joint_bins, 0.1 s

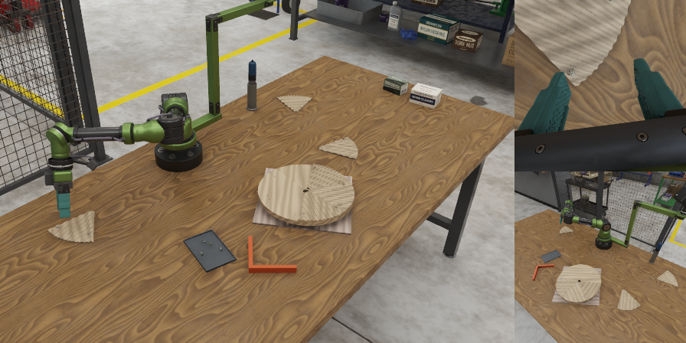R joints 38 75 -90 103 63 104 -59, 48 -488 83, 23 -29 -93, 86 -38 33, 68. Camera 1272 -1065 1079, -53 63 -57, 76 65 2

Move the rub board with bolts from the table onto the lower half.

127 127 129 124 122 126 120 185
